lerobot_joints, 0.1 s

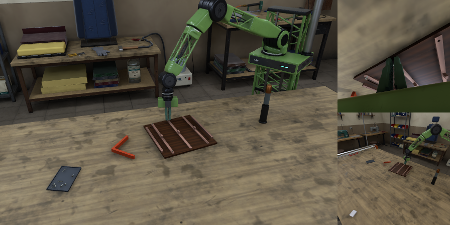R joints 13 63 80 21 31 -76, 1021 -180 9, 16 15 -98, -71 70 0, 6. Torso joints 700. Base. Camera 2066 750 874, -65 -57 -50, -66 75 -1
{"j1.pos": 13.2, "j2.pos": 63.4, "j3.pos": 80.1, "j4.pos": 21.2, "j5.pos": 31.1, "j6.pos": -76.5, "grip.pos": 6, "t1.pos": 699.9, "forward.pos": 0.0, "left.pos": 0.0, "turn_left.pos": 0.0}

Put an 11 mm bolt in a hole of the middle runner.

{"j1.pos": 12.4, "j2.pos": 62.7, "j3.pos": 82.3, "j4.pos": 18.5, "j5.pos": 26.3, "j6.pos": -56.7, "grip.pos": 0, "t1.pos": 699.9, "forward.pos": 0.1, "left.pos": -0.2, "turn_left.pos": 0.0}
